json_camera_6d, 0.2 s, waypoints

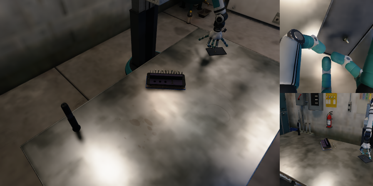R 602 -392 1546, 1 65 76, -41 70 -59, 17, tips 0 -16 132, 113 -37 129, 10 13 132, -9 13 133, -113 -37 129. Base. Camera 973, -1 -65 -76
{"arm": {"position": [0.602, -0.392, 1.546], "rotation": [0.912, 0.306, -0.272, -0.409, 0.700, -0.585], "gripper": 0.017, "thumb": [0.000, -0.016, 0.132], "index": [0.113, -0.037, 0.129], "middle": [0.010, 0.013, 0.132], "ring": [-0.009, 0.013, 0.133], "little": [-0.113, -0.037, 0.129]}, "base": [0.000, 0.000, 0.000]}

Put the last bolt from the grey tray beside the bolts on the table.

{"arm": {"position": [0.607, -0.387, 1.545], "rotation": [0.912, 0.306, -0.272, -0.409, 0.700, -0.585], "gripper": 0.020, "thumb": [0.000, -0.018, 0.132], "index": [0.113, -0.037, 0.129], "middle": [0.011, 0.015, 0.132], "ring": [-0.011, 0.015, 0.133], "little": [-0.113, -0.037, 0.129]}, "base": [0.000, 0.000, 0.000]}
